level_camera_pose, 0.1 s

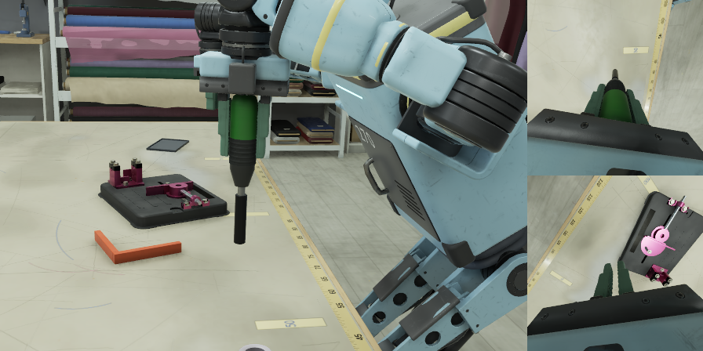R -115 267 1546, 1 100 0, -39 1 -92, 11. L -20 197 815, -1 100 0, 100 1 -9, 36. Base. Camera 488, 1 28 96, 100 -4 0
R471567636501600500461501408011 L495549454499600500600501491036 B500500500

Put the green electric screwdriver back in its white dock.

R471567637501600500461500408011 L495549454499600500600501491000 B500532500
